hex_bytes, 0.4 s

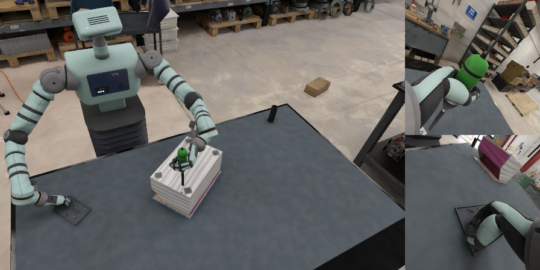R -587 1151 702, -3 98 20, 99 1 13, 0, tips 15 31 89, 15 48 91, 6 36 62. L -71 789 662, -92 22 -33, -36 -10 93, 0, tips 12 -36 102, 17 -40 104, 4 -38 102. Base. Camera 1151, 4 69 72, 100 -5 0

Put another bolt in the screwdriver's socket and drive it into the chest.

7FA8047F0800800800FFF8048297F78057DA7EE8017FE7C78007FC804800800800FFF800800800800800800800800800800800800
